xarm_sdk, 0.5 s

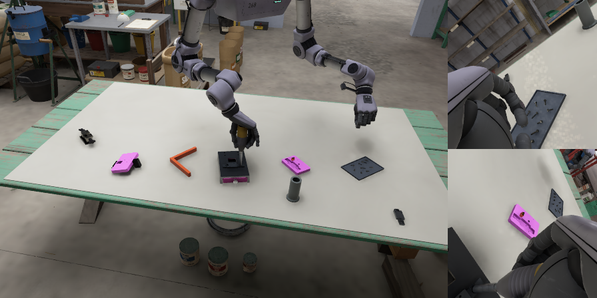R 275 -226 139, 22 -17 -96, 28 95 -11, 25, tips 14 21 124, 22 62 125, 5 60 125, -11 55 122, -36 83 110. L 420 271 121, 13 -11 -99, -76 63 -17, 1, tips 16 -34 108, 22 -58 110, 5 -43 74, -11 -40 66, -27 -38 59. Base. Camera 1059 -861 827, -67 47 -58, 56 83 1
right.set_servo_cartesian([274.5, -226.0, 139.2, -173.6, 14.9, 165.4])
right.set_gripper_position(221)
right.move_thumb(14.5, 21.4, 124.2)
right.move_index(21.8, 62.4, 125.3)
right.move_middle(5.0, 60.3, 125.3)
right.move_ring(-11.5, 55.0, 121.9)
right.move_little(-35.7, 83.4, 109.9)
left.set_servo_cartesian([420.4, 271.1, 121.4, -170.2, 0.2, -129.9])
left.set_gripper_position(10)
left.move_thumb(15.9, -34.4, 108.3)
left.move_index(21.8, -57.7, 109.6)
left.move_middle(5.0, -43.3, 74.1)
left.move_ring(-11.3, -40.0, 65.6)
left.move_little(-27.0, -37.6, 59.1)
base.move(0.0, 0.0, 0.0)

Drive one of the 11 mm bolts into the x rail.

right.set_servo_cartesian([273.8, -225.4, 134.9, -173.9, 14.6, 164.9])
right.set_gripper_position(88)
right.move_thumb(20.2, 61.2, 109.2)
right.move_index(19.9, 37.0, 113.7)
right.move_middle(5.0, 48.4, 120.1)
right.move_ring(-11.6, 55.5, 121.9)
right.move_little(-35.9, 83.4, 109.9)
left.set_servo_cartesian([420.2, 271.1, 121.6, -170.2, 0.2, -129.9])
left.move_thumb(15.9, -34.3, 108.3)
left.move_index(21.4, -57.8, 109.6)
left.move_middle(5.0, -43.3, 74.2)
left.move_ring(-11.4, -40.0, 65.7)
left.move_little(-27.1, -37.3, 59.0)
base.move(0.1, 0.2, 0.0)
